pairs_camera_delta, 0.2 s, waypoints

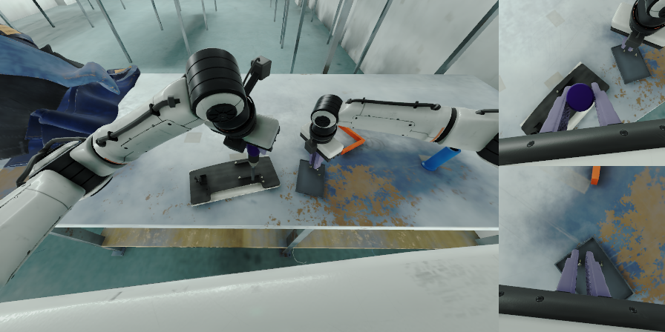R 246 -11 624, 23 47 85, 48 71 -51, 14. L 17 -52 443, 21 15 97, 90 36 -25, 37. Base. Head -6 54. Camera 525, 0 -59 -81

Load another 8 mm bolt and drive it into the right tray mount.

R: position x=-1 y=+3 z=+4 rotation rx=-0.3 ry=-0.2 rz=+0.4 grip=-5 | L: position x=+1 y=+0 z=-1 rotation rx=-0.1 ry=+0.0 rz=+0.1 grip=-36 | base forward=+0 left=+0 turn_left=+0.1
